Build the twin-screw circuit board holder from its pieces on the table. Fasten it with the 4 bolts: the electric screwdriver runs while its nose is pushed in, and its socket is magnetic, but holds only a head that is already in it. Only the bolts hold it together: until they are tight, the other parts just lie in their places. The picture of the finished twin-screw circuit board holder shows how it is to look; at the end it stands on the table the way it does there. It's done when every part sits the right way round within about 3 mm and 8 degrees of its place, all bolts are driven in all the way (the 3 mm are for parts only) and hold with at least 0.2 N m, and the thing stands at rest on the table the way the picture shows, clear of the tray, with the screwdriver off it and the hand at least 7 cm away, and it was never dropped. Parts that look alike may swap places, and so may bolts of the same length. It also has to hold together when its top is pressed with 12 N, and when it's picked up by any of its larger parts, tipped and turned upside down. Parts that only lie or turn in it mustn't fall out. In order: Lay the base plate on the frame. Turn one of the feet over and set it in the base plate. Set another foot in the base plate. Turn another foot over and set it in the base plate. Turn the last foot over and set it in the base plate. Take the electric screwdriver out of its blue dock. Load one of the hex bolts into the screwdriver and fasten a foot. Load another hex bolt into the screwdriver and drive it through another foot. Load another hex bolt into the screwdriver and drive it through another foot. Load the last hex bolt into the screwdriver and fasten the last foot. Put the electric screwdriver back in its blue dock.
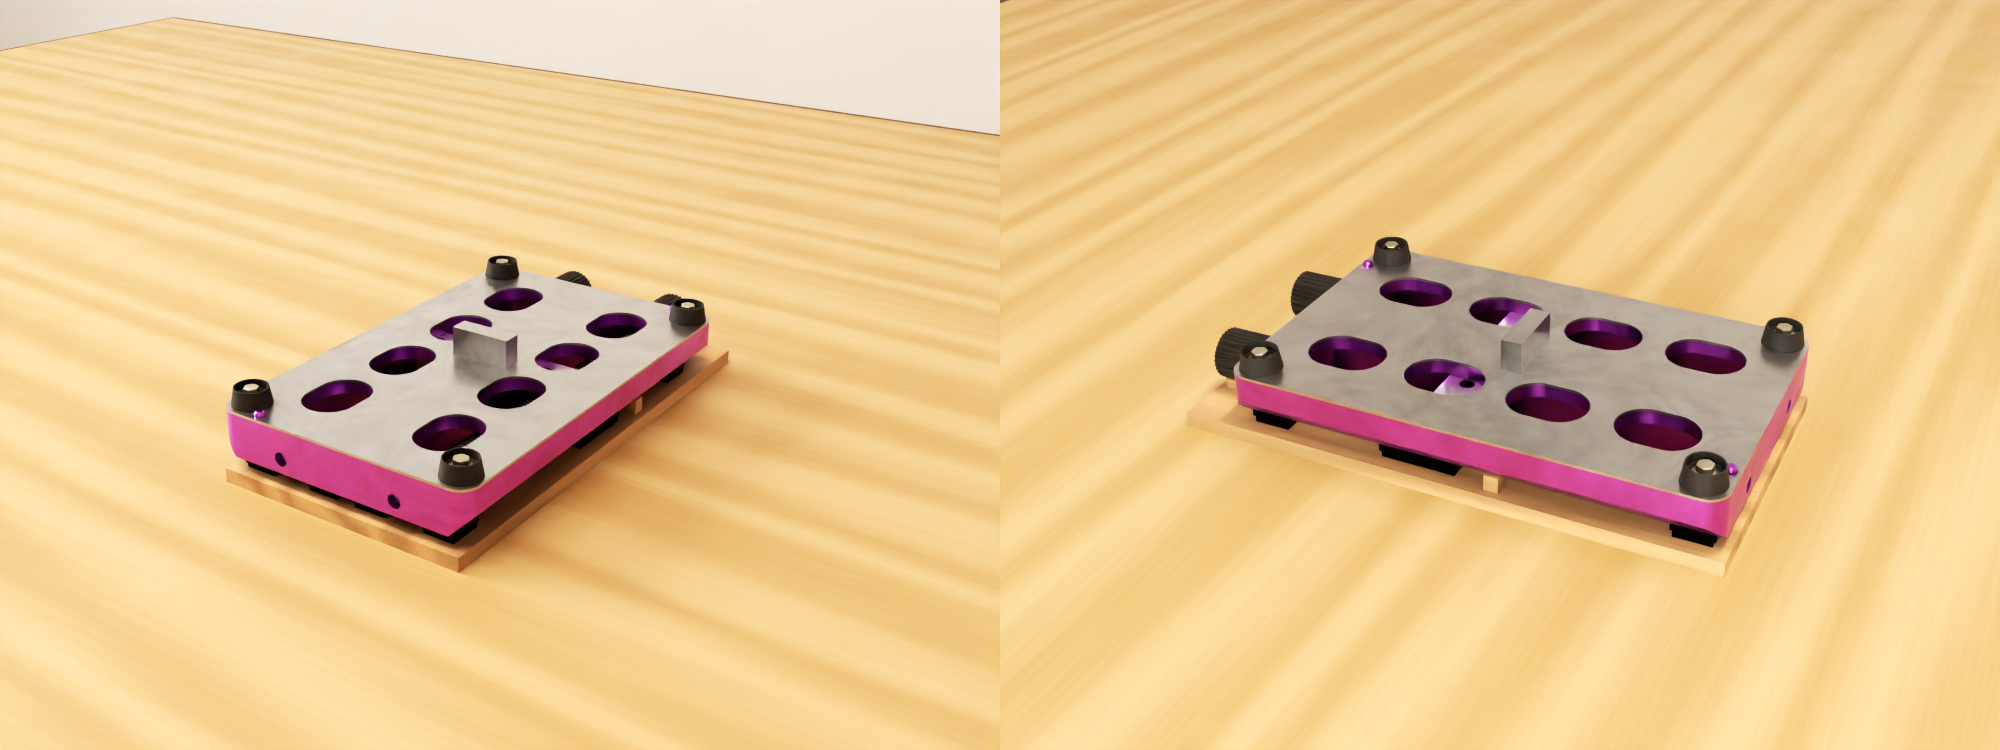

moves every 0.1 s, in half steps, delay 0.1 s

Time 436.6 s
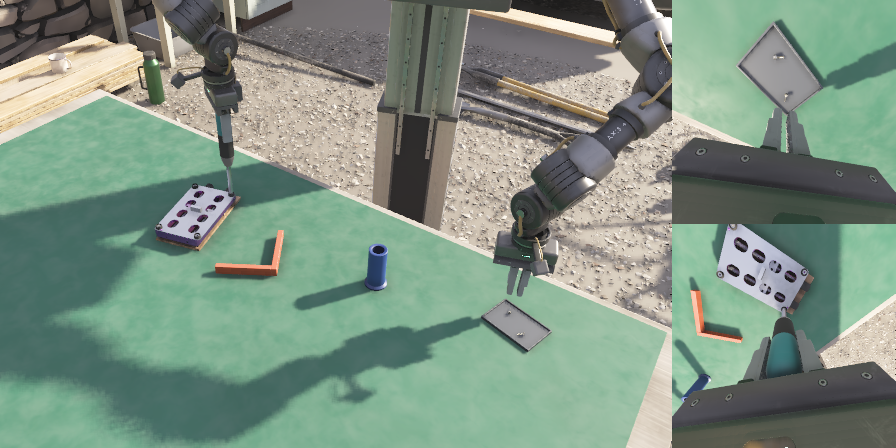C539 R435676555500600501461499592033e388573577 L587713471500600500403500526008e635608488

R500500503
R498500504
R498500504
hold
hold
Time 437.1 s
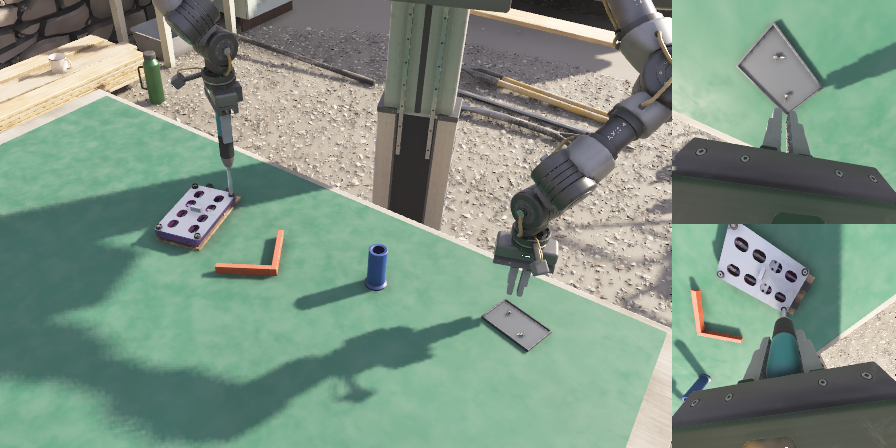C539 R435677555500600500461500592033e388573577 L587713471500600500403500526008e635608488

hold
hold
R500502500
R500504500
hold
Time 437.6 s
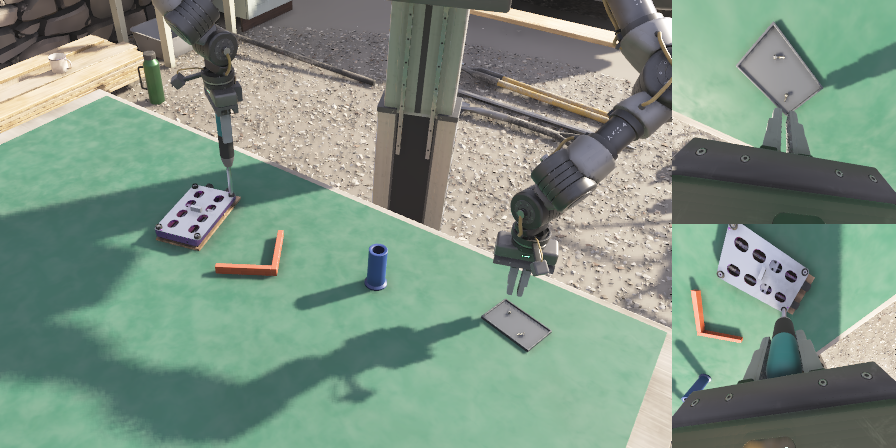C539 R435677555500600500461500592033e388573577 L587713471500600500403500526008e635608488

R500506500
hold
hold
R498504501
hold
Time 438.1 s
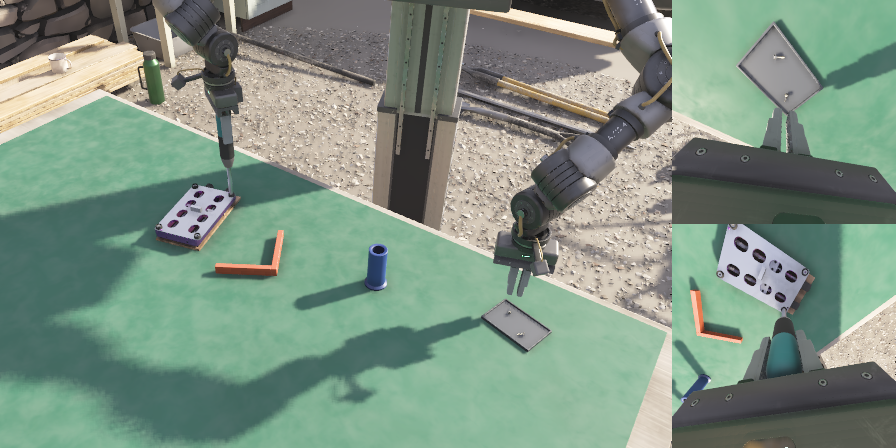C539 R435677555500600500461500592033e388573577 L587713471500600500403500526008e635608488

R498506501
hold
hold
hold
R500506500
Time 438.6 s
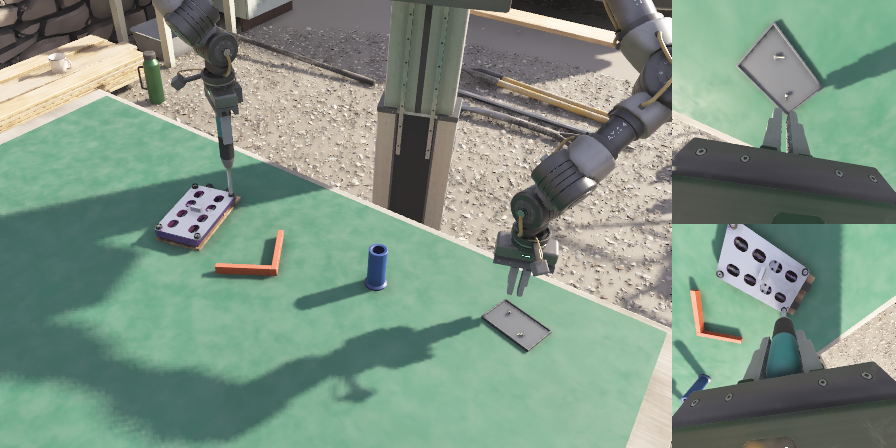C539 R435677555500600500461500592033e388573577 L587713471500600500403500526008e635608488

hold
hold
hold
R498506501
hold
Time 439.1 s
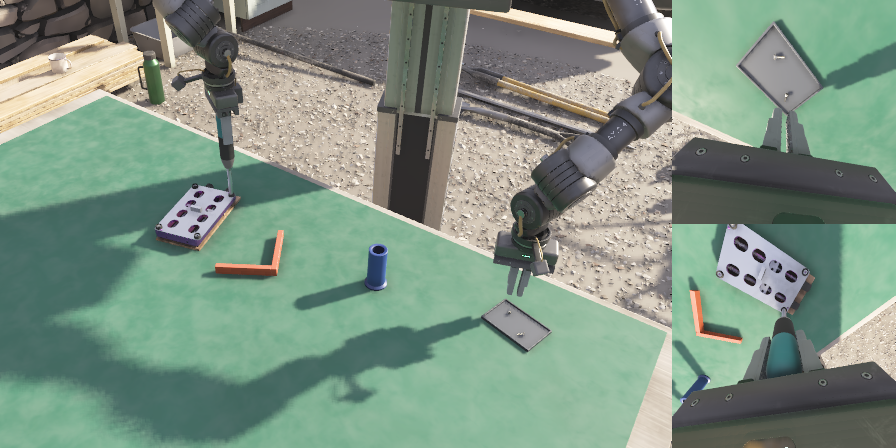C539 R435678555500600500461500592033e388574577 L587713471500600500403500526008e635608488

hold
hold
hold
L500502500
hold
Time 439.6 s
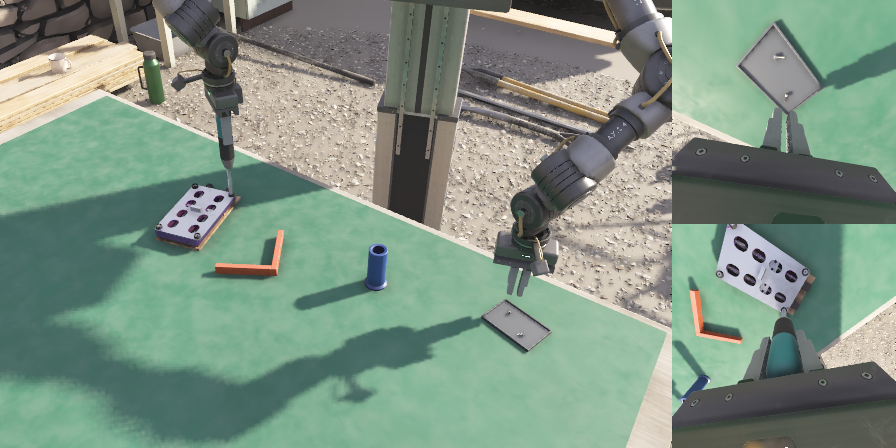C539 R435678555500600500461500592033e388574577 L587713471500600500403500526008e635608488

R500506500
hold
hold
R498506501
hold
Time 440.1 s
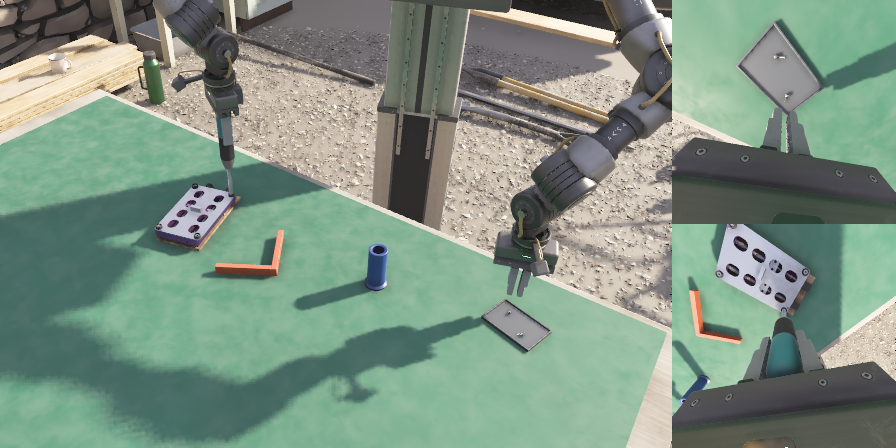C539 R436678555500600500461499592033e388574577 L587713471500600500403500526008e634608488

R498506501
hold
hold
R498506501
hold
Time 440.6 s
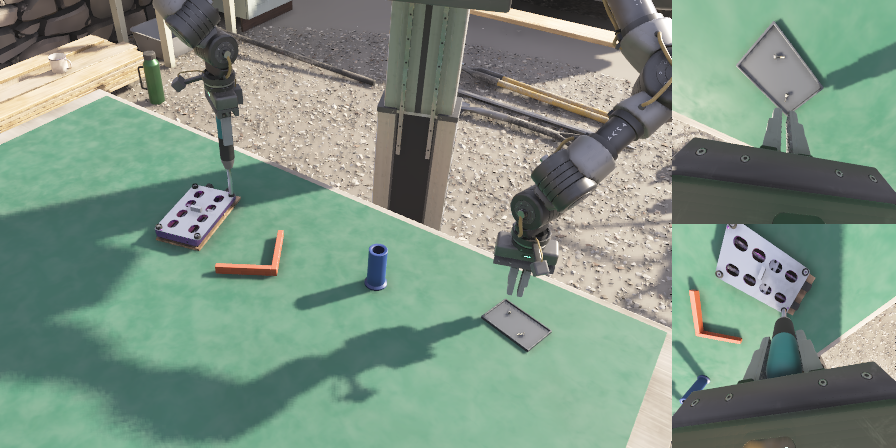C539 R435678555500600500461500592033e388574577 L587713471500600500403500526008e634608488

hold
R498506501
hold
R500506500
hold
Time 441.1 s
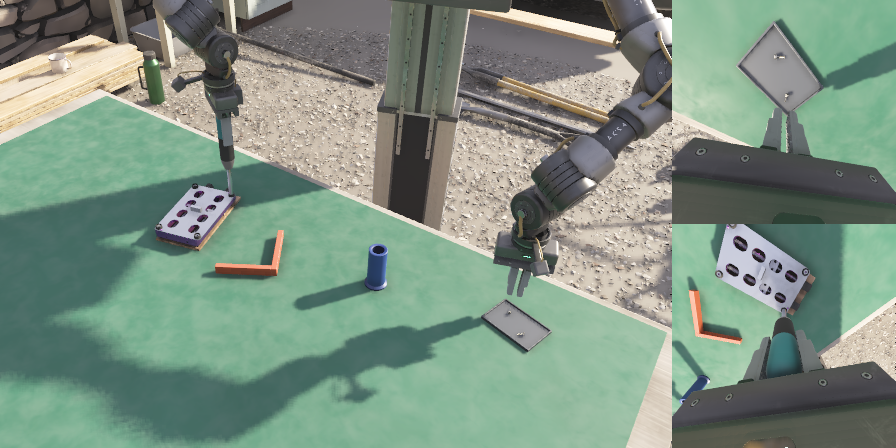C539 R435679555500600500461500592033e388574577 L587713471500600500403500526008e634608488

R498506501
R498506501
hold
hold
R498506501
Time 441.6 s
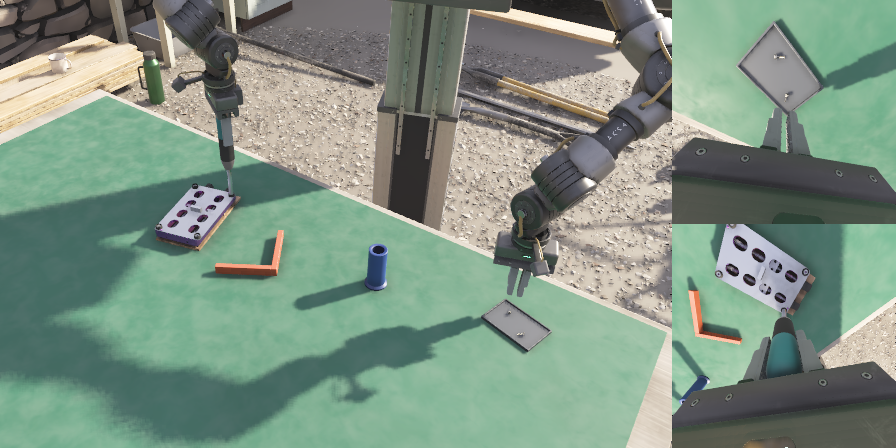C539 R435679555500600500461500592033e388574577 L587713471500600500403500526008e634608488

hold
hold
R500506500
hold
R500506500
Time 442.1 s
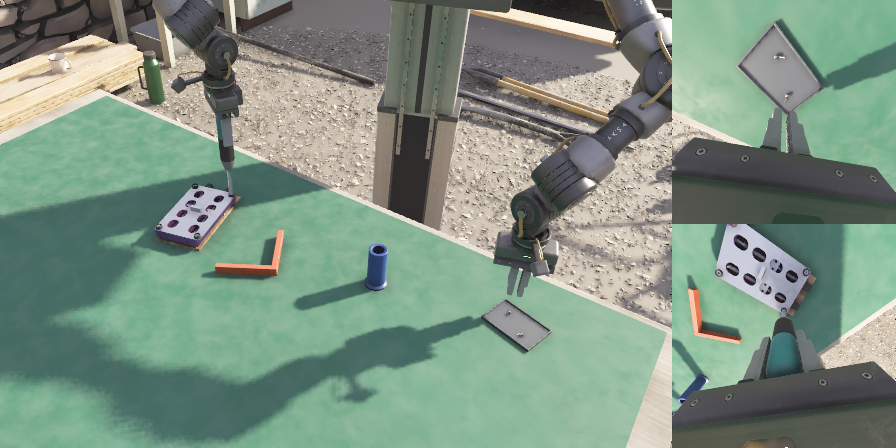C539 R435679555500600500460500592033e388574577 L587713471500600500403500526008e635608488

hold
R498506501500504500500
hold
hold
R498504501
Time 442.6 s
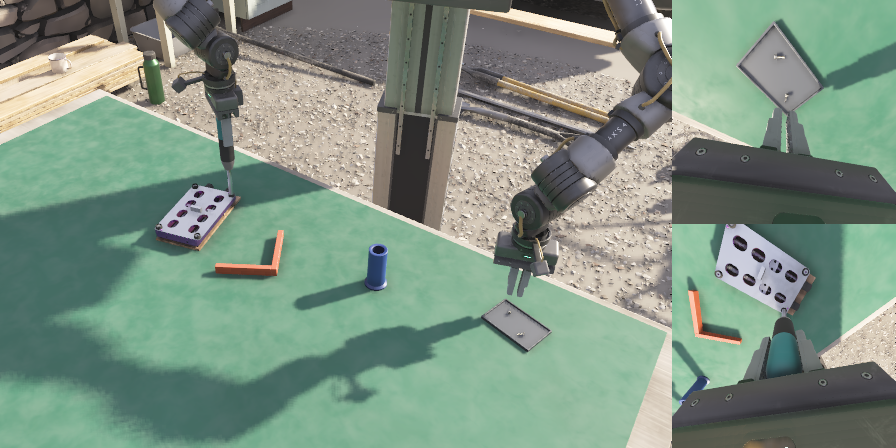C539 R436679555500600500461500592033e388574577 L587713471500600500403500526008e634608488

hold
R498500501
R498496501
R498490501
R498484501
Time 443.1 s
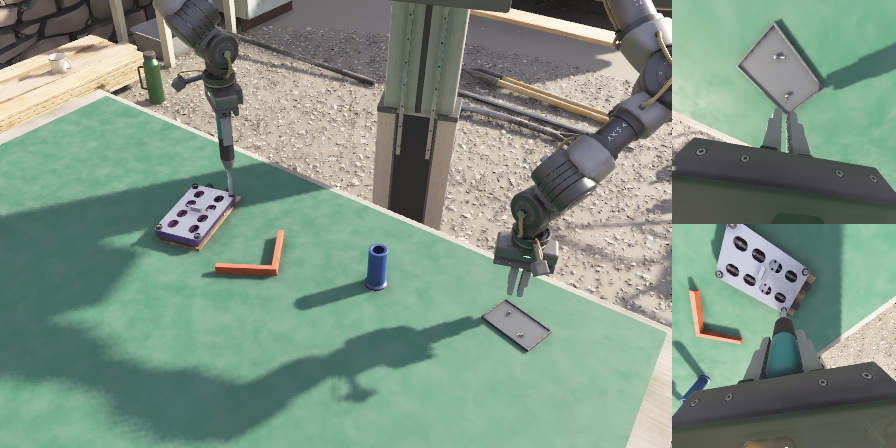C539 R435678555500600500461500592033e388574577 L587713471500600500403500526008e634608488

R500468500
R503452500
R503452500
R500462500
R500478500 L500500500
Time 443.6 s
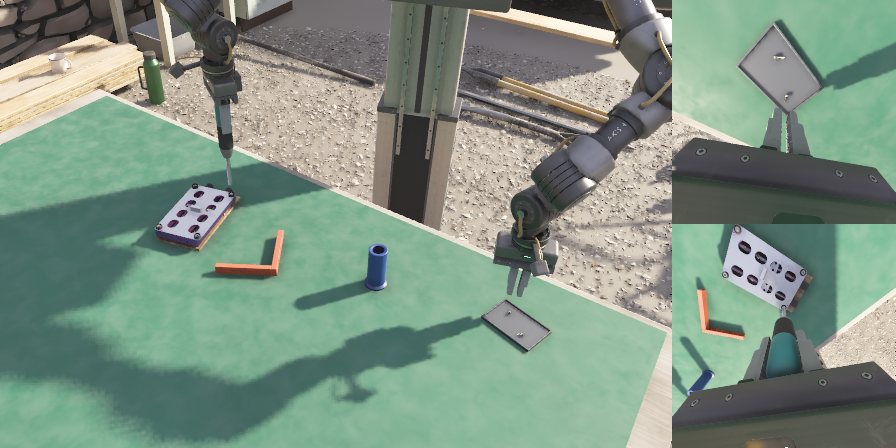C539 R435670556500600500461500592033e387570578 L587713471500600500403500526008e635608488

hold
hold
hold
hold
hold
hold
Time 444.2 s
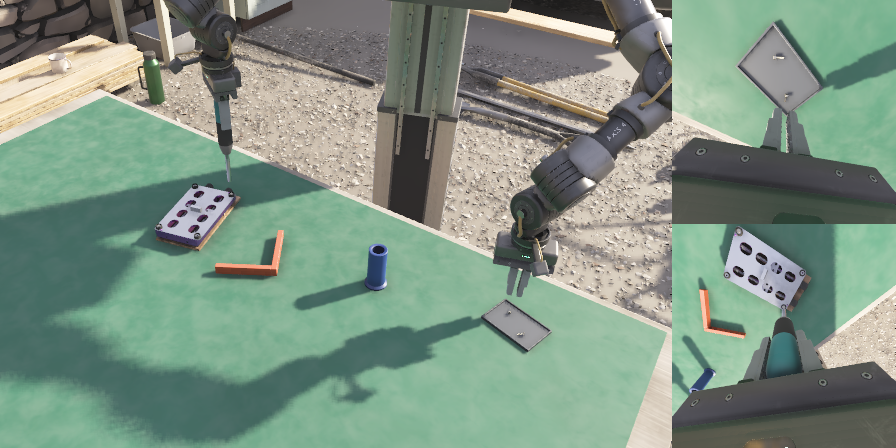C539 R435668555500600500461500592033e387569579 L587713471500600500403500526008e634608488

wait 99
L500500500500500500503
L499506498500502500500
L499512496500506500500
L498524491500508500500
L498534489500510500500
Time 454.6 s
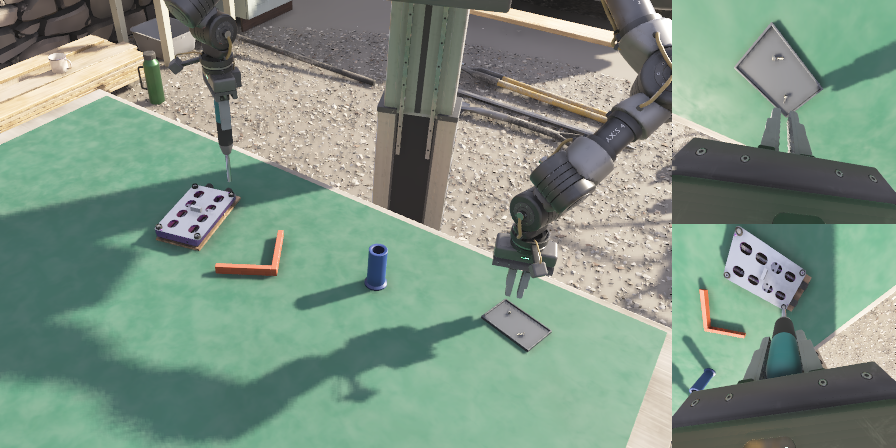C539 R435668555500600500461500592033e387569579 L587715470501600500404500528011e633609488

L498540489500510500500
L499540490498508501500
L500532494
L500522500
L500512503
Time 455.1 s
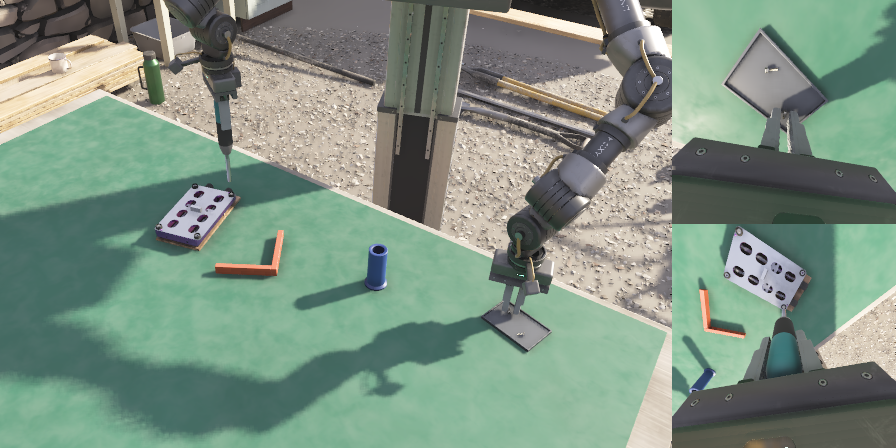C539 R435668555500600500461500592033e387569579 L586723468500600500406500534011e628613489

L500506500
L500504500
hold
hold
hold
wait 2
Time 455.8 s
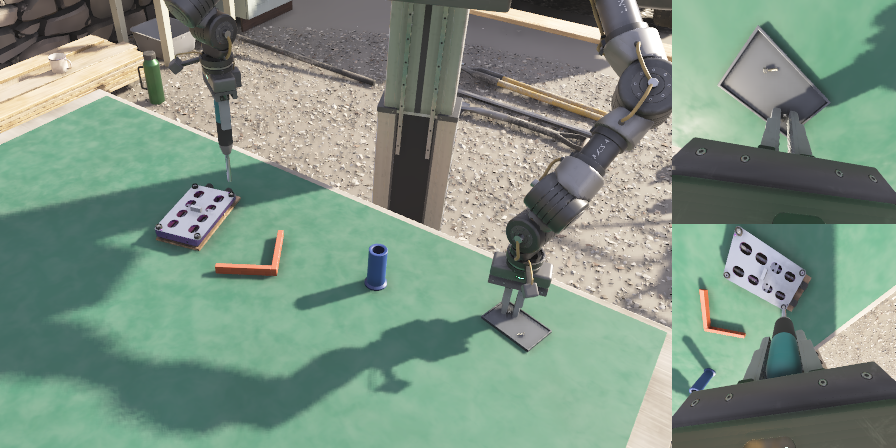C539 R435668556500600500461500592033e387569579 L586725468500600500406500534011e628614489

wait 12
L500502500
L500500500500500500496
hold
hold
hold
hold
L499500498500500500497
L498500494
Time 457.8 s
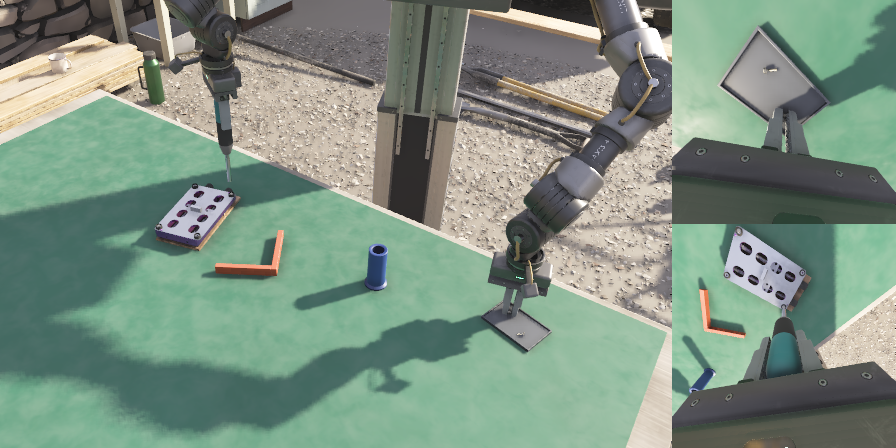C539 R435668555500600500461500592033e387569579 L586725468500600500406500534006e628614489

L495498491
L495498491
L496500493
L498500494
L497500497
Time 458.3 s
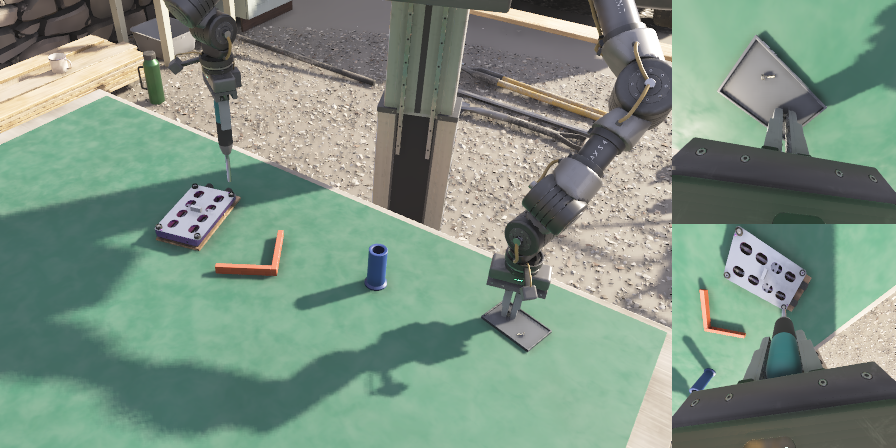C539 R435668555500600500461500592033e387569579 L585724466500600500406500534006e626614488

L499500498500500500504
hold
L501500502
L504500505
L505500509
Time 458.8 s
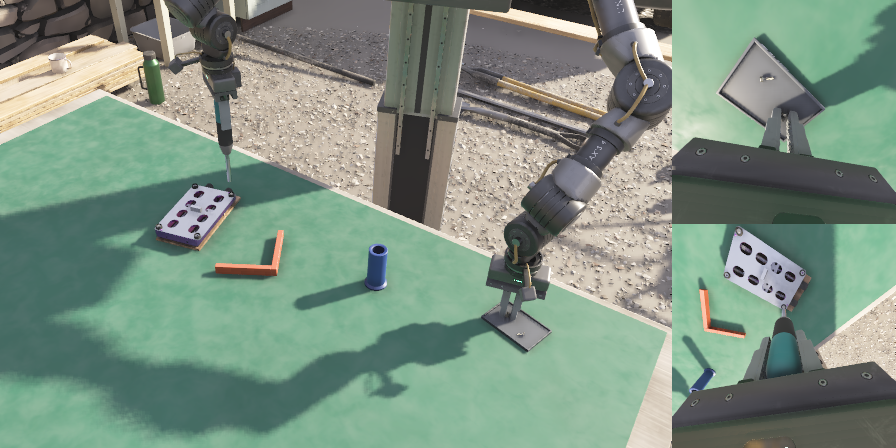C539 R435668555500600500461500592033e387569579 L585724466500600500406500534010e625614488

L505500512
L503500513
L504502510
hold
hold
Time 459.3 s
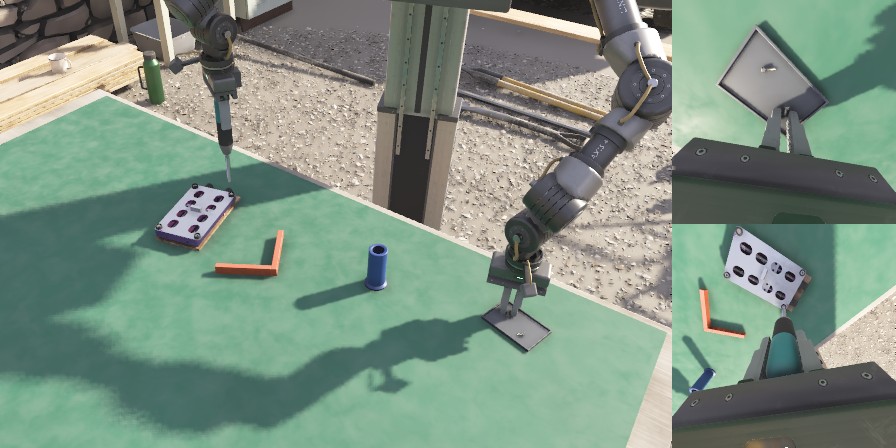C539 R435668555500600500461500592033e387569579 L586725468500600500406500534010e627614489

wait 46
L501500502500500500490
hold
hold
hold
hold
R501494492500496500500 L502498499
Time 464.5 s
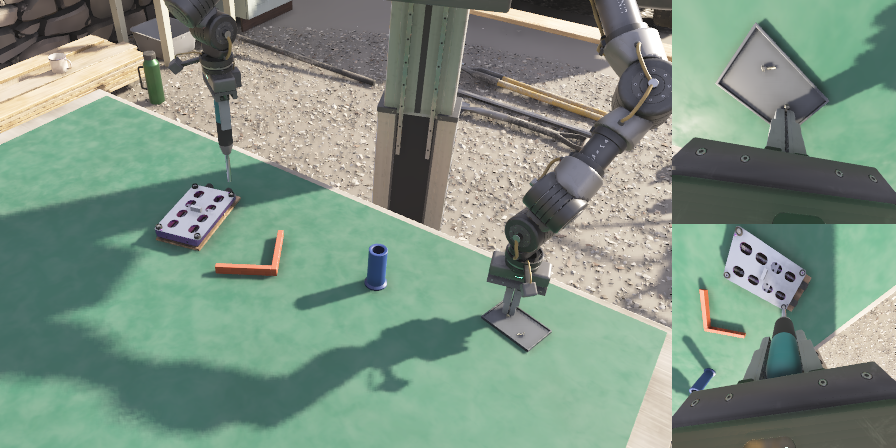C539 R435668555500600500461500592033e387569579 L586725469500600500406500534002e628614489

R501490480500488500500 L500492500
R503482458500476500500 L497476500
R504474438500462500500 L494460502498502501500
R506466415498450501500e516474433 L481446509497506508500
R505462403498440501500 L462442520492510515500
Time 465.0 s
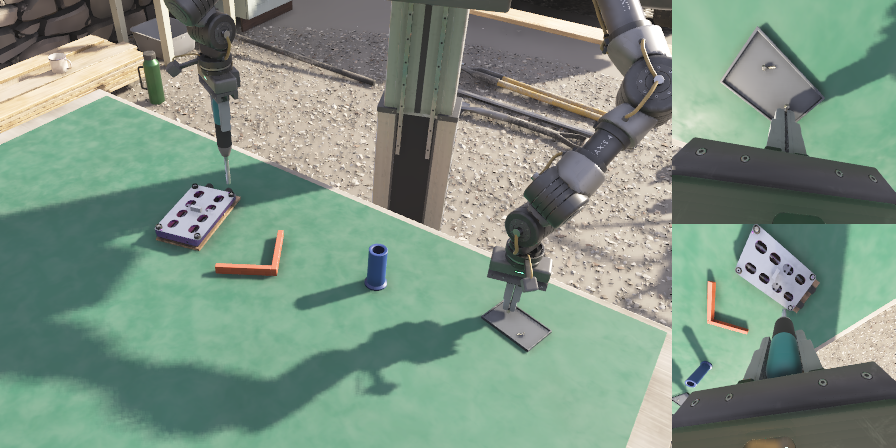C539 R436666548500600501448500585033e388567573 L585720469500600499406500534002e630612488

R511460397498436501500 L438446533486514523500
R522460401500436500500 L418458545479518531500
R541460411498438501500e539470410 L404466554475520535500
R559462419498436501500 L398470560472522538500
R576466429498436501500 L395474562469522538500
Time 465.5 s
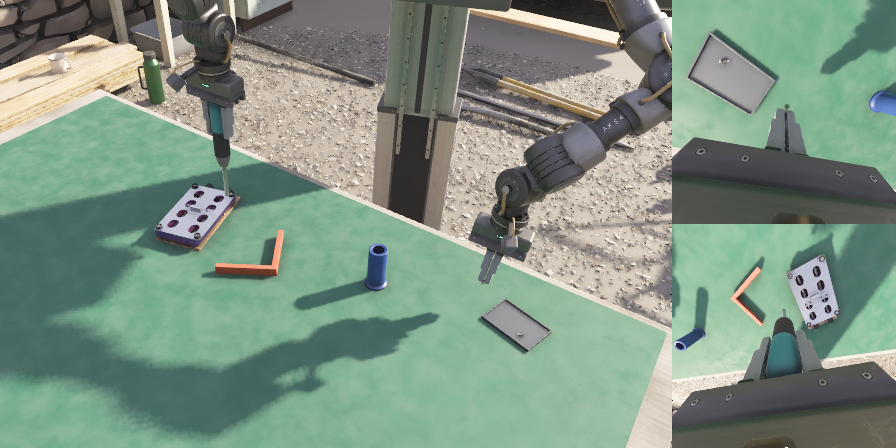C539 R441656523499600500410499543033e397559549 L567708478477596485414486548002e640611492

R585468436500436500500 L395478560469522538500
R592472454500436500500 L395484562466520537500e493552546
R597476468499436498500 L395488562465520536500
R604484489499436498500e576488420 L395490565462518536500
R607492504500438500500 L395490562461516534500
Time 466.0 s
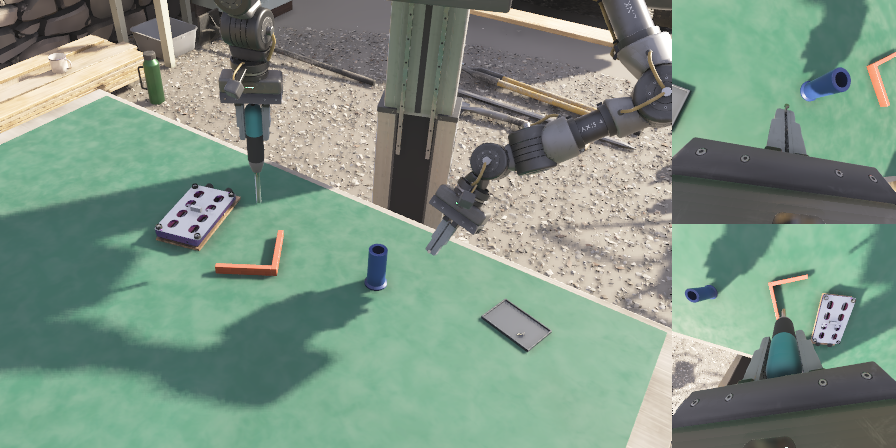C539 R463649510499600499401499489033e414555527 L541703493446578469430478568002e638624503

R601496515500442500500 L397490561460514533500
R592498520502448499500e581494440 L395492562457514533500
R565498517502462499500e564482458 L397498561457512533500
R542498514500474500500e547480472 L396504564457512530500
R518498508 L398506560458510528500e398560589
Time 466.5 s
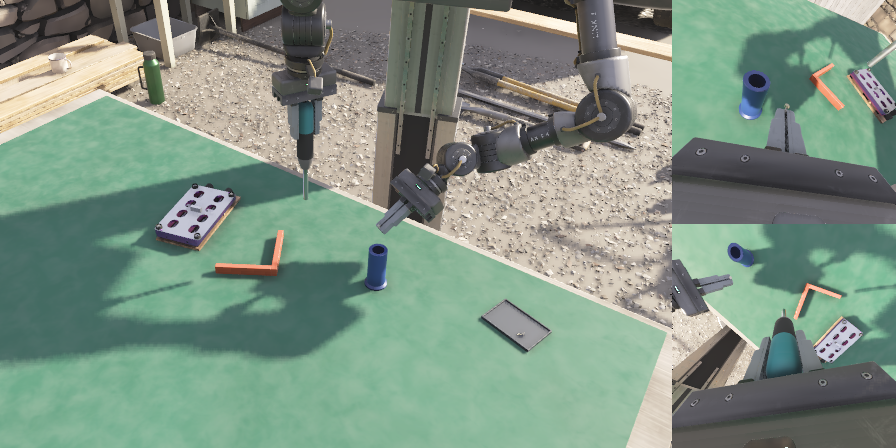C539 R483649513499600500413499451033e429554515 L519702506426551457443484580002e624638517

R507498505 L401506554458508528500
L409504539467504523500
L419510523475502517500
L431506500484502509500
R502496499500498500500 L443504483
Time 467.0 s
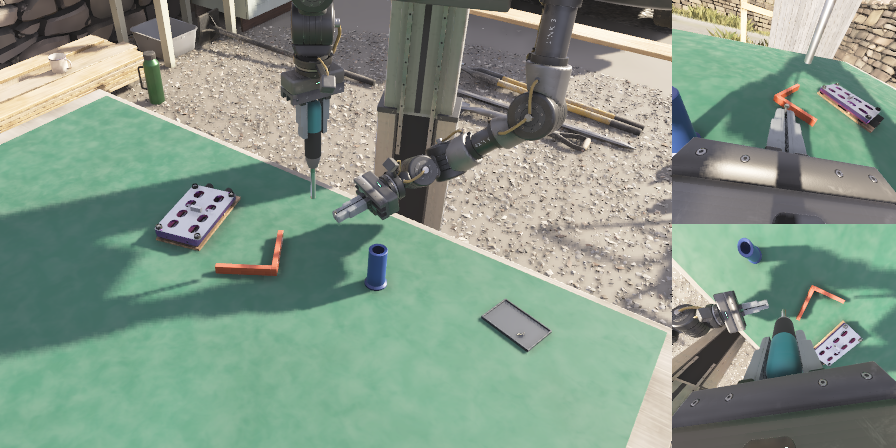C539 R486649515499600500416499446033e433553513 L496703517415520451449498586002e599649538

L459502480
R500498500 L474500485
L489500494
hold
hold
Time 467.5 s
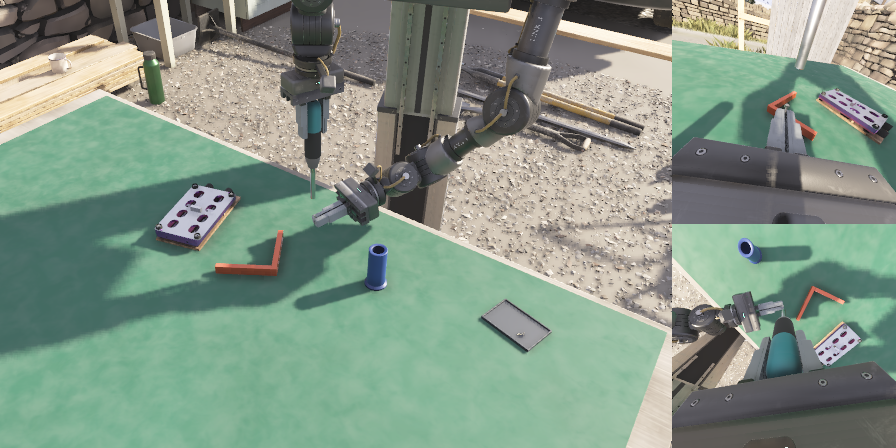C539 R486649514500600500416499445033e432553514 L486704514415518451450500587002e589648540

hold
hold
hold
hold
hold
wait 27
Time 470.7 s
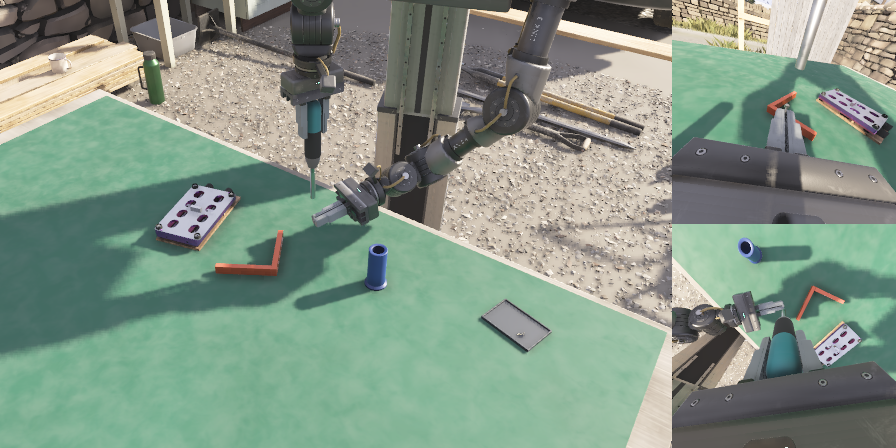C539 R486649514500600500416499445033e432553514 L486704514415518451450500587002e589648540

hold
R502502499
R503508500
R503520500
R504532502
R504538502
R503536500
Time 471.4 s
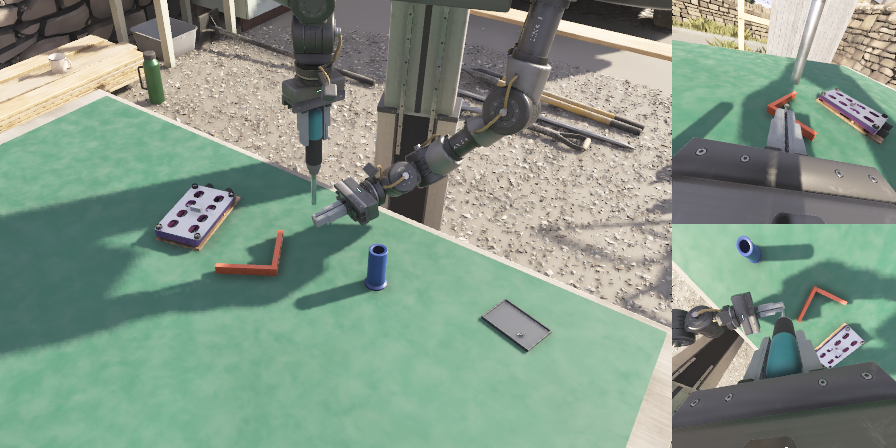C539 R486654514499600500416499445033e433556513 L486704514415518451450500587002e589648540

R501528502
R500518500
R498510501 L500498500
R500504500
R499502498
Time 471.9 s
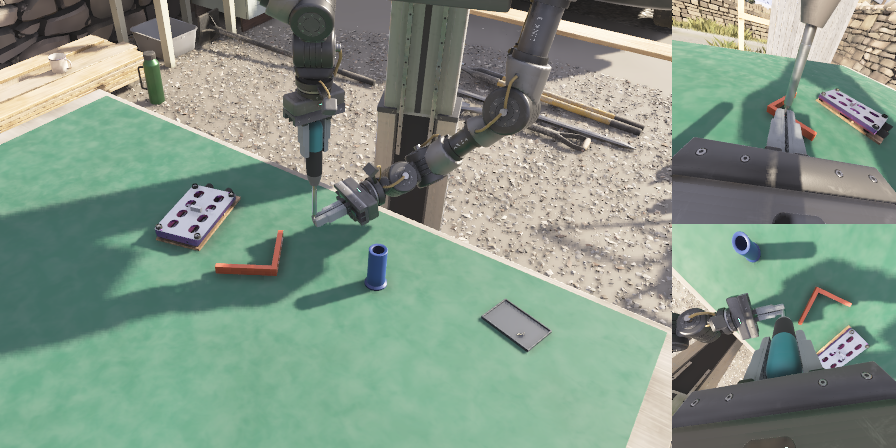C539 R486660514500600500416499445033e433563513 L486704514415518451450500587002e589648540

R499500496
R497498500
R498498510
R502498509
R510498502
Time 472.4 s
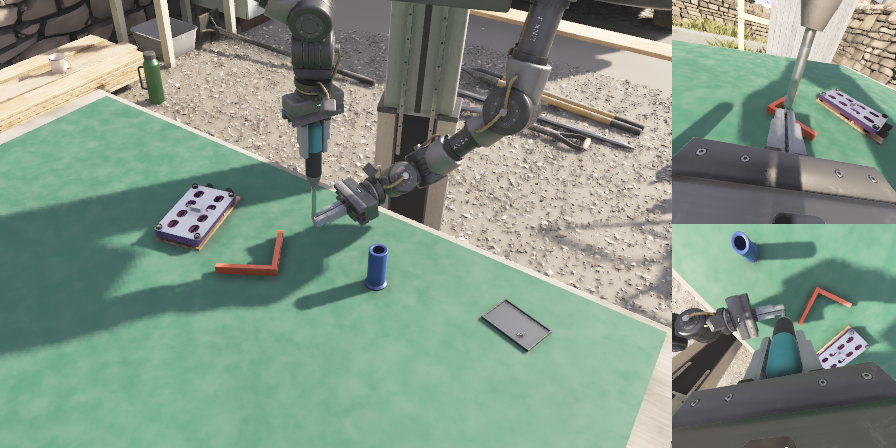C539 R486661515500600499416499445033e433563513 L486704514415518451450500587002e589648540

R508498493e512494492
R496500490 Le497500500
R490500495
R494498508
R501502513
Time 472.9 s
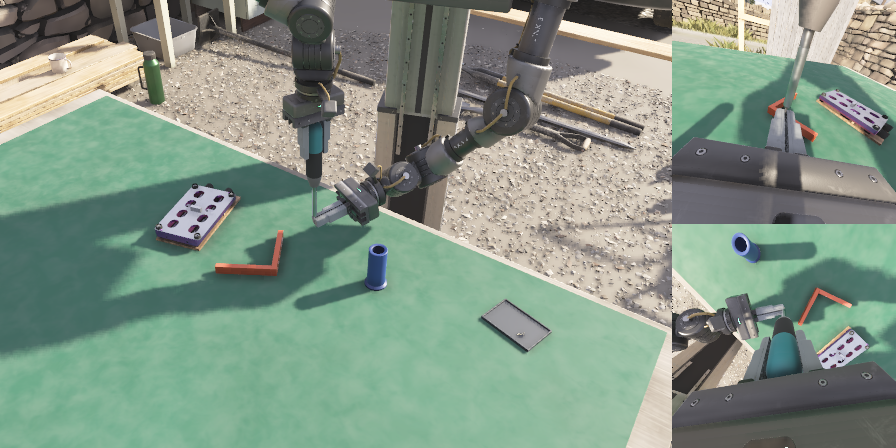C539 R486661514500600500416500445033e433563513 L486704514415518451450500587002e588648540

R510498505
R509496495504500502500
R502496490
R495498497
R492498507
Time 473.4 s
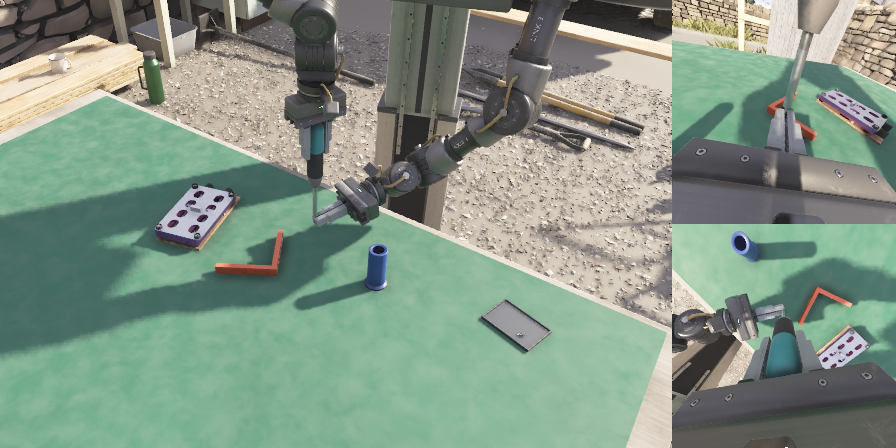C539 R487661514499600501416500446033e434563513 L487704513415517451450500587002e589648540

R499498511
R508496503
R510498496
R502498493
R496498498
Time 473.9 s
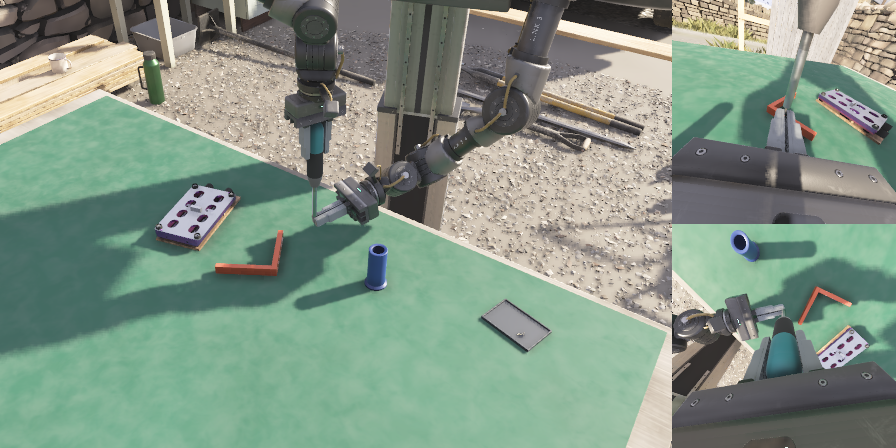C539 R487661514498600500416499446033e435563512 L487704514415517451450500587002e589648540

R492498507
R498498510
R507498505500500500500
R509498498503514500500
R505498496502534499500
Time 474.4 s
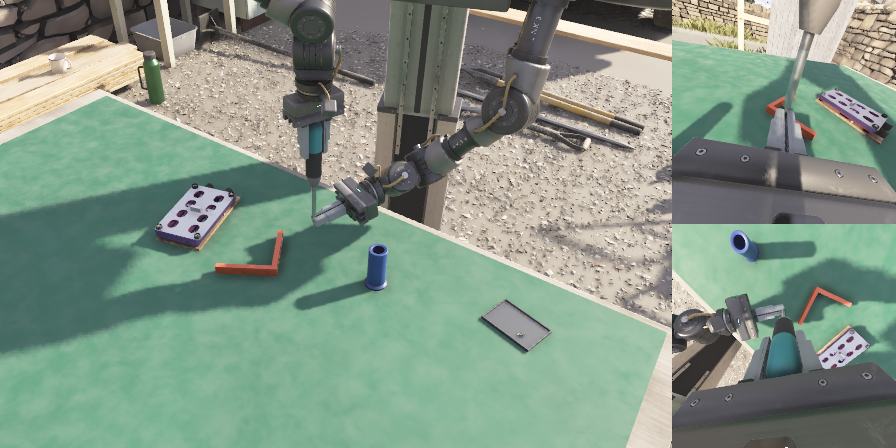C539 R487661515499600499416499446033e434563513 L486704514415518451450500587002e589648540

R499498498502550499500
R495498504499556498500
R495498504500558500500
R500496503500558500500e497500503
R503496500503558500500
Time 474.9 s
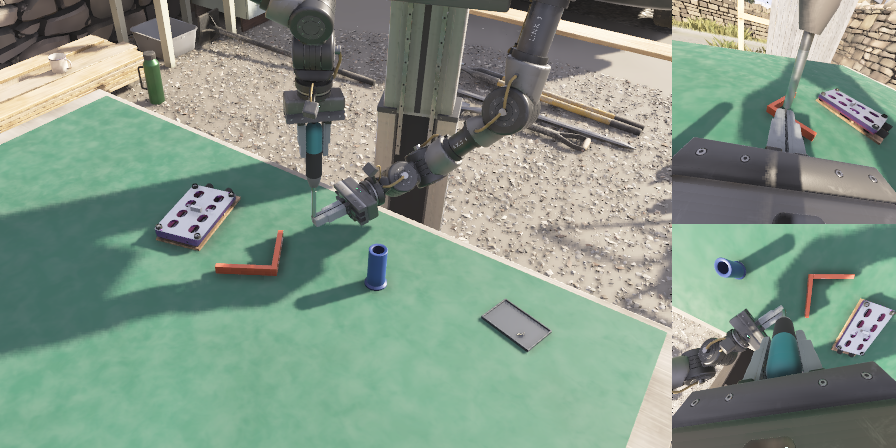C539 R486661514499600500400499491033e433564513 L486704514415518451450500587001e588648540

R503498500500556500500
R500498500500556500500
R498498501500556500500e500498500
R498498501503556500500
R501496502501556502500
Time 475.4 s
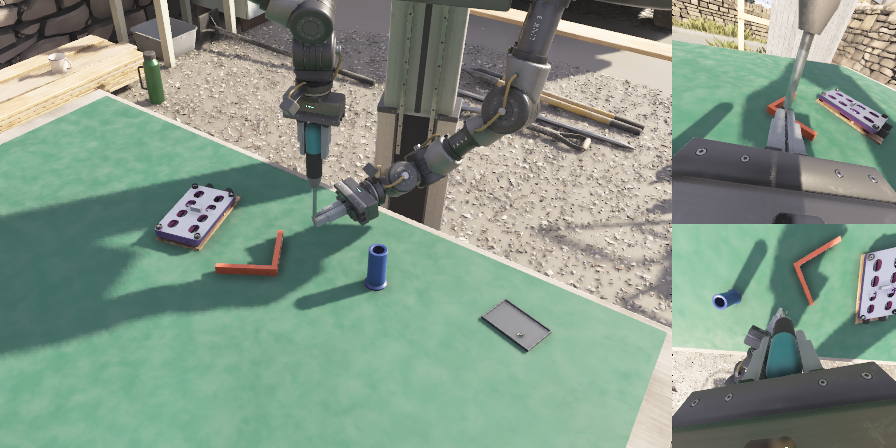C539 R487661514500600500406500534033e433565514 L486704514415518451450500587001e588648540

R501496502501556502500
R501498502500558500500
R501498502500558500500
R500498503501556502500
R501498502501556502500e502498499
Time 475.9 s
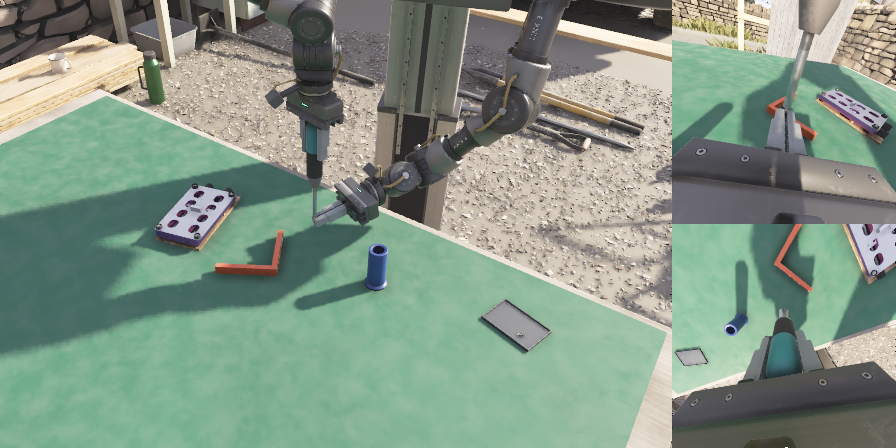C539 R487661514499600500433500574033e432566514 L486704514415518451450500587002e588648540

R500498500503556500500
R500498500503542500500
R501498502501522502500
hold
hold
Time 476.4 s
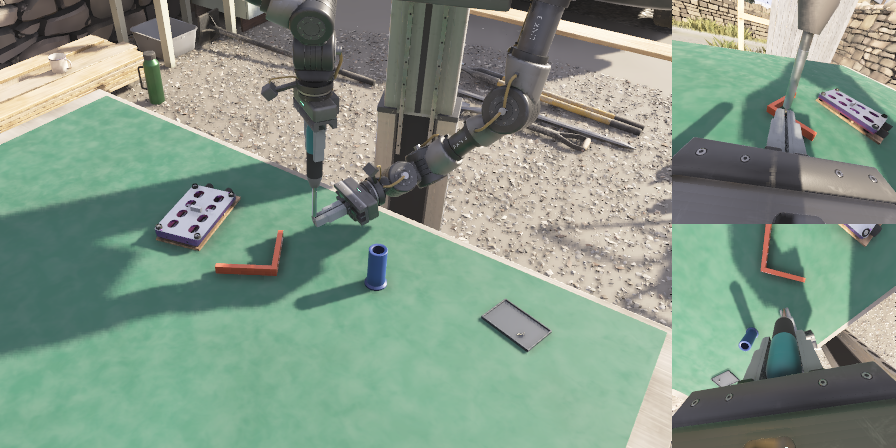C539 R487661514499600500461500592033e432567514 L486704514415518451450500587002e588648540

R500498500502500499500
hold
hold
hold
hold
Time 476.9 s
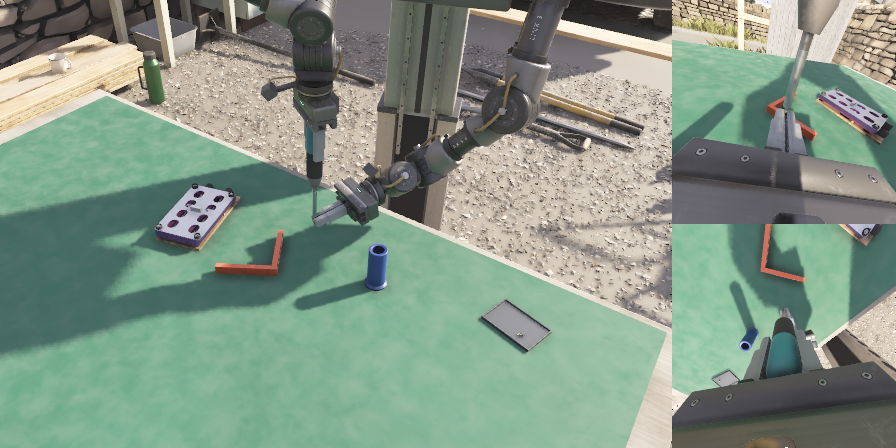C539 R487661514500600500461500592033e432567514 L486704514415518451450500587002e588648540

hold
hold
hold
R500498503
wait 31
L500500500500500500514
L500500500500500500507
hold
